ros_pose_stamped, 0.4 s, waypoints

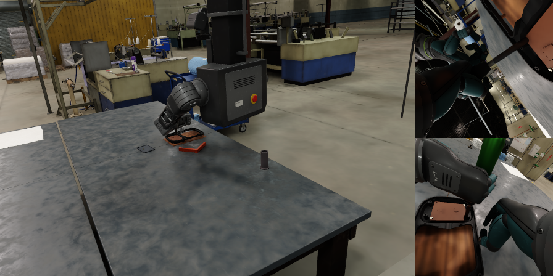R 682 -180 78, -13 11 -99, 66 75 0, 1, tips 18 35 106, 18 59 108, 7 43 74, -10 40 66. L 714 -76 149, 88 48 -6, -48 88 3, 0, tips 35 -64 103, 20 -38 67, 6 -37 67, -10 -35 61. Base. Camera -1026 1068 772, 70 -61 -36, -68 -73 -8
right_pose: {position: {x: 0.6822, y: -0.1798, z: 0.0776}, orientation: {x: -0.349, y: -0.933, z: -0.029, w: 0.080}}
right_gripper: {position: 0.0015}
right_thumb: {thumb_x: 0.0178, thumb_y: 0.0348, thumb_z: 0.1063}
right_index: {index_x: 0.0182, index_y: 0.0592, index_z: 0.1080}
right_middle: {middle_x: 0.0066, middle_y: 0.0433, middle_z: 0.0743}
right_ring: {ring_x: -0.0098, ring_y: 0.0402, ring_z: 0.0656}
left_pose: {position: {x: 0.7144, y: -0.0761, z: 0.1488}, orientation: {x: -0.169, y: 0.707, z: 0.181, w: 0.662}}
left_gripper: {position: 0.0000}
left_thumb: {thumb_x: 0.0352, thumb_y: -0.0640, thumb_z: 0.1028}
left_index: {index_x: 0.0199, index_y: -0.0378, index_z: 0.0675}
left_middle: {middle_x: 0.0058, middle_y: -0.0369, middle_z: 0.0669}
left_ring: {ring_x: -0.0098, ring_y: -0.0345, ring_z: 0.0611}
base: {forward: 0.0000, left: 0.0000, turn_left: 0.000}

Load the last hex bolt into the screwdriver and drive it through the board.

right_pose: {position: {x: 0.6804, y: -0.1806, z: 0.0767}, orientation: {x: -0.349, y: -0.933, z: -0.028, w: 0.081}}
right_gripper: {position: 0.0014}
right_thumb: {thumb_x: 0.0178, thumb_y: 0.0349, thumb_z: 0.1063}
right_index: {index_x: 0.0182, index_y: 0.0591, index_z: 0.1079}
right_middle: {middle_x: 0.0066, middle_y: 0.0434, middle_z: 0.0745}
right_ring: {ring_x: -0.0098, ring_y: 0.0402, ring_z: 0.0658}
left_pose: {position: {x: 0.7114, y: -0.0749, z: 0.1419}, orientation: {x: -0.172, y: 0.704, z: 0.183, w: 0.664}}
left_thumb: {thumb_x: 0.0343, thumb_y: -0.0645, thumb_z: 0.1028}
left_index: {index_x: 0.0210, index_y: -0.0467, index_z: 0.0582}
left_middle: {middle_x: 0.0061, middle_y: -0.0469, middle_z: 0.0590}
left_ring: {ring_x: -0.0102, ring_y: -0.0421, ring_z: 0.0548}
base: {forward: 0.0001, left: 0.0000, turn_left: 0.000}
